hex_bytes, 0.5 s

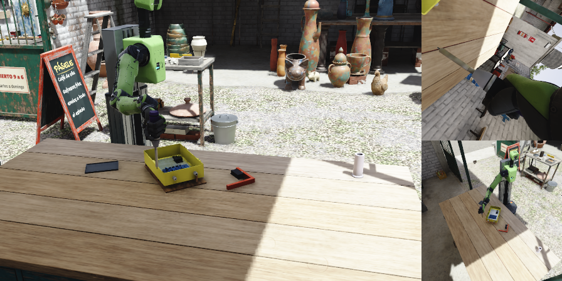R -251 549 1470, -38 12 -92, 92 14 -37, 0, tips 36 62 104, 19 35 71, 5 34 70, -9 30 66. Base. Camera 1590, -1 37 93, 100 3 0

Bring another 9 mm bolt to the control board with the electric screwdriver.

7ED92E60D73E7C27D8FFF8008008008008008008008028168067FF80C800800800
